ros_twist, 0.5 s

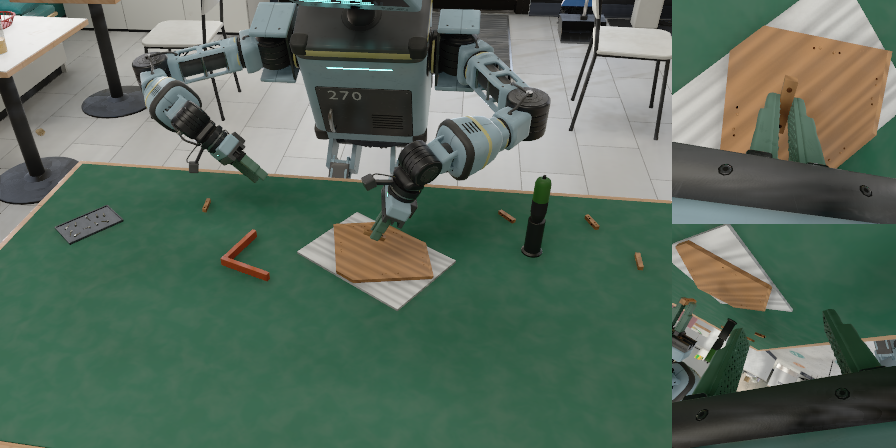R 442 -214 900, 0 72 -69, -66 -52 -55, 68. L 582 98 861, 0 -44 -90, -99 -14 7, 10. Base. Camera 1770 258 1752, -79 -17 -59, -18 98 -4

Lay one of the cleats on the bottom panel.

right_twist: {linear: {x: -0.032, y: -0.107, z: -0.039}, angular: {x: -0.51, y: 0.31, z: -0.37}}
right_gripper: {position: 0.068}
left_twist: {linear: {x: 0.056, y: 0.058, z: -0.057}, angular: {x: 0.66, y: 0.03, z: 0.08}}
left_gripper: {position: 0.000}
cmd_vel: {linear: {x: 0.000, y: 0.000}, angular: {z: 0.000}}
